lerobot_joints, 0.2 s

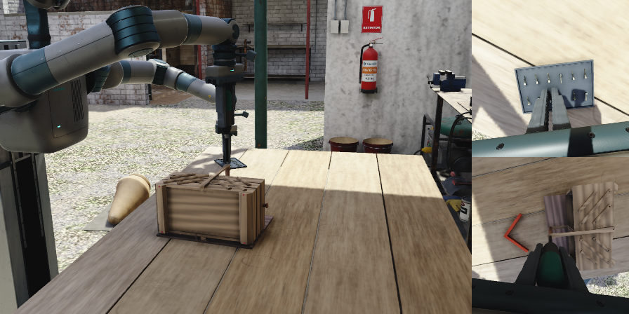R joints 110 7 -99 82 -69 87 -87, 606 60 1054, 0 0 -100, -34 -94 0, 32. L joints 59 84 -77 98 -96 72 -129, 461 615 775, -1 0 -100, 59 -81 -1, 7. Torso joints 661. Base. Camera 962 -1292 1329, -23 94 -26, 97 23 -2
{"right_j1.pos": 110.2, "right_j2.pos": 6.5, "right_j3.pos": -98.6, "right_j4.pos": 81.6, "right_j5.pos": -69.2, "right_j6.pos": 87.1, "right_j7.pos": -86.8, "right_grip.pos": 25, "left_j1.pos": 58.9, "left_j2.pos": 83.7, "left_j3.pos": -77.4, "left_j4.pos": 97.9, "left_j5.pos": -96.2, "left_j6.pos": 72.2, "left_j7.pos": -129.0, "left_grip.pos": 6, "t1.pos": 661.5, "forward.pos": 0.0, "left.pos": 0.0, "turn_left.pos": 0.0}

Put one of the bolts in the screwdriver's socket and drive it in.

{"right_j1.pos": 110.0, "right_j2.pos": 6.6, "right_j3.pos": -98.7, "right_j4.pos": 81.9, "right_j5.pos": -69.5, "right_j6.pos": 86.8, "right_j7.pos": -86.6, "right_grip.pos": 18, "left_j1.pos": 58.8, "left_j2.pos": 83.7, "left_j3.pos": -77.4, "left_j4.pos": 97.9, "left_j5.pos": -96.2, "left_j6.pos": 72.1, "left_j7.pos": -129.0, "left_grip.pos": 7, "t1.pos": 661.5, "forward.pos": 0.0, "left.pos": -0.1, "turn_left.pos": 0.0}
